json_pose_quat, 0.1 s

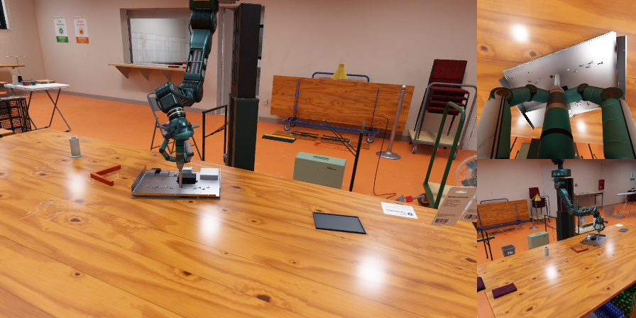R 199 472 120, -1 0 -100, 54 -84 0, 24, tips 0 -20 136, 19 11 136, -17 10 136. Base. Camera 199 1485 494, -19 -92 -34, -98 19 5
{"arm": {"position": [0.199, 0.472, 0.120], "rotation": [0.001, -0.959, -0.282, 0.005], "gripper": 0.024, "thumb": [0.000, -0.020, 0.136], "index": [0.019, 0.011, 0.136], "middle": [-0.017, 0.010, 0.136]}, "base": [0.000, 0.000, 0.000]}

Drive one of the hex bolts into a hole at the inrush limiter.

{"arm": {"position": [0.198, 0.472, 0.121], "gripper": 0.009, "thumb": [0.000, -0.011, 0.131], "index": [-0.005, 0.003, 0.117], "middle": [0.005, 0.000, 0.118]}}
